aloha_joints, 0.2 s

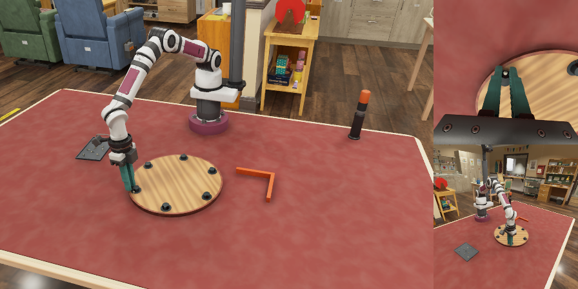R joints 15 57 73 -11 59 -117, 488 -113 30, 1 6 -100, -99 12 0, 12. Camera 1225 368 724, -81 -22 -54, -27 96 1
[0.258, 0.993, 1.272, -0.197, 1.032, -2.037, 0.15]

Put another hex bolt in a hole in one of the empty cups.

[0.262, 0.958, 1.273, -0.211, 1.073, -2.050, 0.15]
